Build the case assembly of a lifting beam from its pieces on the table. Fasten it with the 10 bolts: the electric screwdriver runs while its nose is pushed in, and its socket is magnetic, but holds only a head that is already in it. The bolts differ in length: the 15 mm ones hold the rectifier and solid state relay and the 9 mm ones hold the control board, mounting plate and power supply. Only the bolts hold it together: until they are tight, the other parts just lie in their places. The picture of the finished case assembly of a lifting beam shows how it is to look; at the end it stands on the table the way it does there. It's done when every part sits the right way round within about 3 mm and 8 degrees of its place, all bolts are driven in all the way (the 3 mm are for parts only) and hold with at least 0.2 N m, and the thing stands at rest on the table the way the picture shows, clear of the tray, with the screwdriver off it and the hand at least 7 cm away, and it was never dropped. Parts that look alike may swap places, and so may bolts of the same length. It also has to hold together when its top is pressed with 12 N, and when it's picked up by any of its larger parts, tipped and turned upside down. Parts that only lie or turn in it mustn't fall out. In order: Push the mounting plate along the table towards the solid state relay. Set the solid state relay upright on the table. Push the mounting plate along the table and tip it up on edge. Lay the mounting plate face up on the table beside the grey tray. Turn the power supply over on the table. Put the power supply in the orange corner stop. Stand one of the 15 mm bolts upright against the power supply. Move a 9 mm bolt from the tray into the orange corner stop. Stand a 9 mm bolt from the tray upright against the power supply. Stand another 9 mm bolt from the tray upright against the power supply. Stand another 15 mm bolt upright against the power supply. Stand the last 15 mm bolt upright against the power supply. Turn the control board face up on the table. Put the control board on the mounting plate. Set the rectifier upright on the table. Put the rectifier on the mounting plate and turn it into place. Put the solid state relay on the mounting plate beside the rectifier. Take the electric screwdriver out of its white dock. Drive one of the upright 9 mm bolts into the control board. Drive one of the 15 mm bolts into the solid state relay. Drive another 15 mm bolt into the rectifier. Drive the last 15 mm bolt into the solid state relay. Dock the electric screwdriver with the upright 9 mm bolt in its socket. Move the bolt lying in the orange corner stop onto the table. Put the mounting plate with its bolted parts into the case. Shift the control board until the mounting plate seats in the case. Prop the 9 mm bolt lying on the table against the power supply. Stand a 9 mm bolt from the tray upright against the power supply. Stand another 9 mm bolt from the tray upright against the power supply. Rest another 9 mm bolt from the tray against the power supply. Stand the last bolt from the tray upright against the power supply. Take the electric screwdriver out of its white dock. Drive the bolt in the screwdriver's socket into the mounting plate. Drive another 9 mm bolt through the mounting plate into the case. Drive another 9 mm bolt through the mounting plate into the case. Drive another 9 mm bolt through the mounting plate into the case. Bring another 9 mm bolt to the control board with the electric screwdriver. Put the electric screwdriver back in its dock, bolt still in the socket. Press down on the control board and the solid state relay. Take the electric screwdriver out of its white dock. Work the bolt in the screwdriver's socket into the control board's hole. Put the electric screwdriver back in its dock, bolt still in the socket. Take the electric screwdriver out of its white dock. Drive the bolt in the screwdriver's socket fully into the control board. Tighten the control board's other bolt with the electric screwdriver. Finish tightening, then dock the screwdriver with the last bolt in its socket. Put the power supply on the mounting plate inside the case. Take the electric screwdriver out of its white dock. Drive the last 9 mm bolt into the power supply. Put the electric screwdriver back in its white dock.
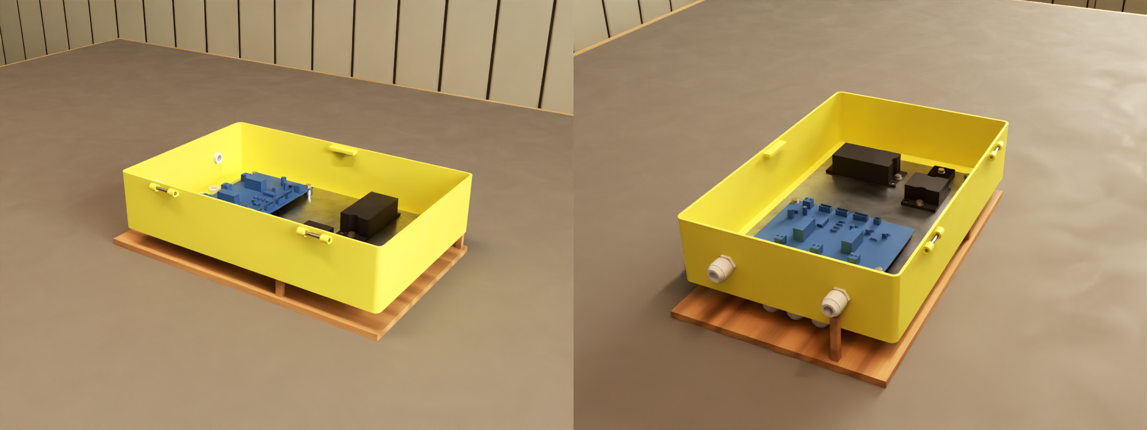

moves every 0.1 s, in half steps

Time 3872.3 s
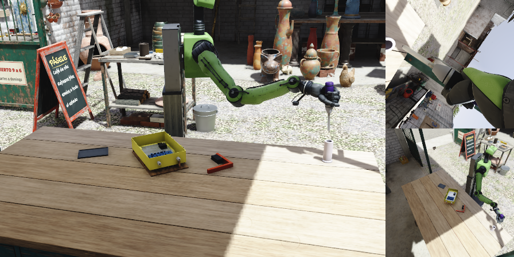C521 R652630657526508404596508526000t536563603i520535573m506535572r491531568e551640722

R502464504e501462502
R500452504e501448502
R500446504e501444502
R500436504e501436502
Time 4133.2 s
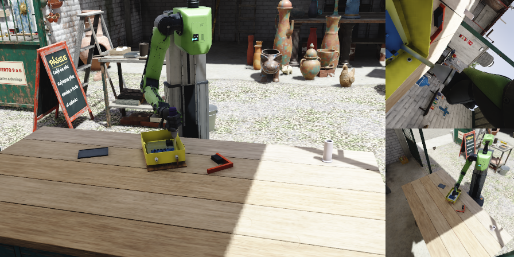C521 R469656664472499404596501472000t536566601i520534573m505533571r491530566e436641785

R487516502505500497500t498506497
R490514498506500499500
R492512497506502499500
R496510497504502500500i503510481
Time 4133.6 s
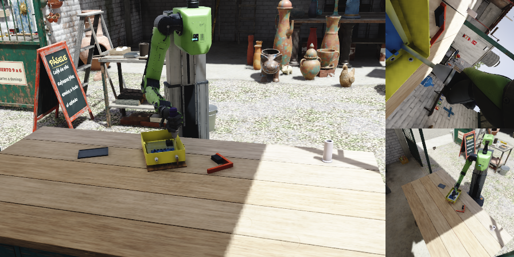C521 R469656661469504405595504470000t537565602i520534573m506533571r491529565e438642783

R498508496504502500500t497506497r499514488
R498506496504502500500
R500502491504502500500
R504502489505502502500
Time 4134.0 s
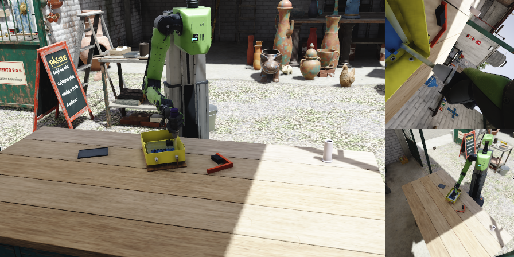C521 R470656659467508406594509468000t537565602i520534573m506533571r491530566e440642781

R504500489504502500500
R502500490504502498500
R501502493501500497500
hold
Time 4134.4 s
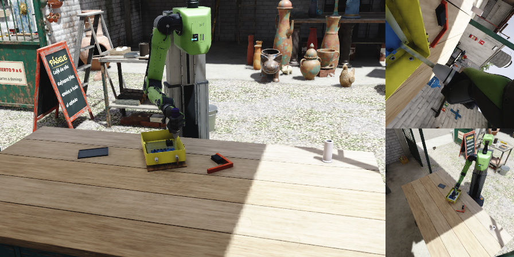C521 R471656658465510407594512467000t537565602i520534573m506533571r491530566e441642779

R500502496
hold
Rr498514489
hold
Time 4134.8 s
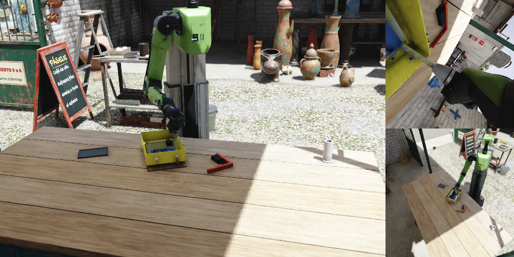C521 R471656658466509407594512467000t537565602i520534573m506533571r491530566e441642780

hold
hold
hold
Ri502510480
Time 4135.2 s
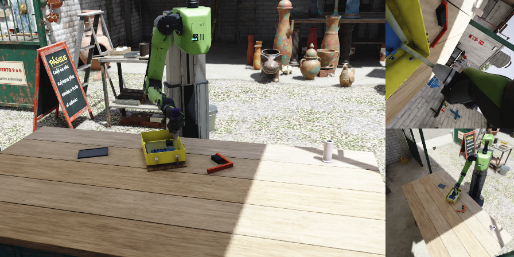C521 R471656658466509407594512467000t537565602i520534573m506533571r491530566e441642780

hold
Rt497506496
hold
Rm500512484r499514489
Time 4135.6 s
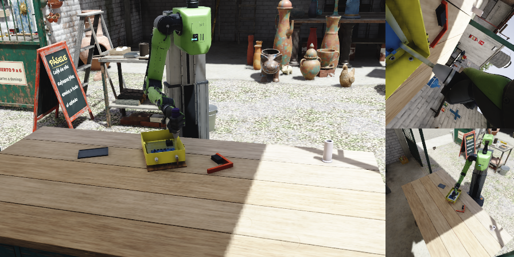C521 R471656658466509407594512467000t537565602i519534573m506533571r491530566e441642780

hold
hold
hold
Ri502510481
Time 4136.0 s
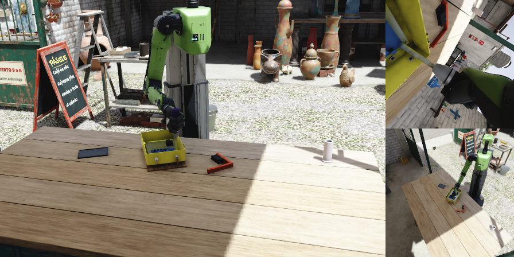C521 R471656658466509407594512467000t537565601i519534573m506533571r491530566e441642780

hold
hold
hold
hold
